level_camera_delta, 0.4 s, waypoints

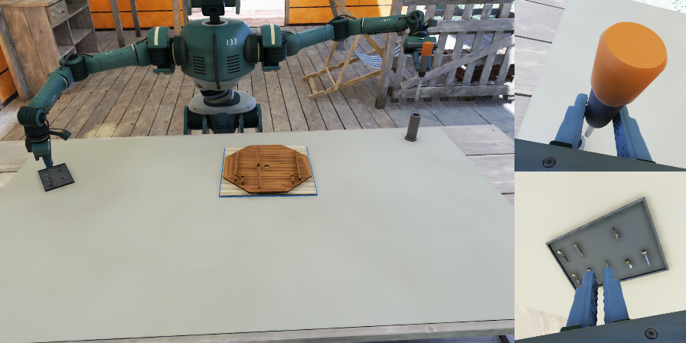R -734 728 1160, -13 97 22, 35 25 -90, 8. L 602 494 1420, -1 61 -79, -100 -1 1, 29. Base. Camera 793, -1 55 83, 100 1 0

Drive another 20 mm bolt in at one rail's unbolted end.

R501501492503442486501 L436443481499516500471 B500500500
